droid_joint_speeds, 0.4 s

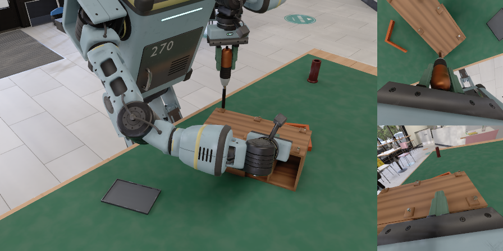R joints 79 16 -54 56 118 -82 -87, 545 -7 151, -32 87 -37, 94 35 0, 0. L joints 126 16 -85 118 105 -92 68, 333 8 301, 0 0 -100, -57 -82 0, 33. Torso joints 440. Base. Camera 945 -726 752, -59 56 -58, 69 72 -1

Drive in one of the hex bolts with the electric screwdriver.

[0.00, 0.00, 0.00, 0.00, 0.00, 0.00, 0.00, 1.00, -0.02, -0.01, -0.02, 0.00, -0.03, 0.01, 0.00, 0.79, 0.000, 0.000, 0.000, 0.000]
